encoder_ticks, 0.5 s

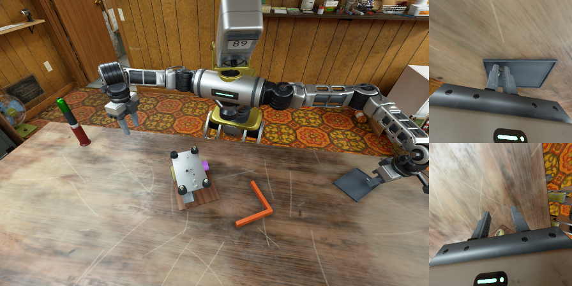R joints 105 62 -77 110 -73 112 -38, 379 -280 172, 0 0 -100, -100 0 0, 44. L joints 70 105 -76 81 -81 100 12, 208 617 24, -20 -15 -97, 59 -81 0, 10. Torso joints 228. Base. Camera 822 219 635, -69 -26 -68, -34 94 -1
3242,2753,1177,3294,1212,3325,1612,44,2850,3246,1180,2970,1126,3186,2189,10,228,0,0,2048

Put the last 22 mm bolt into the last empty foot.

3242,2753,1177,3294,1212,3325,1612,44,2881,3306,1254,3213,1132,3176,2207,0,228,0,0,2048
